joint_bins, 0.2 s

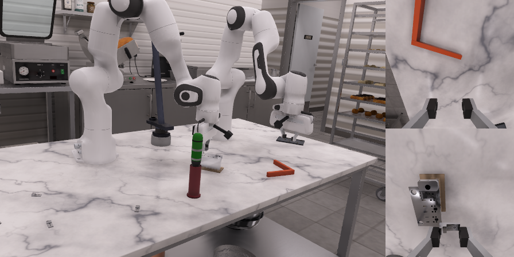R joints 26 11 16 146 -8 24 18, 392 -55 863, 0 -1 -100, 50 -87 1, 27. L joints 0 7 4 145 -1 28 -85, 521 328 890, 0 0 -100, -100 -1 0, 36. Camera 1328 -910 1257, -74 62 -25, 63 77 6

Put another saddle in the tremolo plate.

136 139 128 115 121 130 141 1 128 128 128 128 128 128 128 114
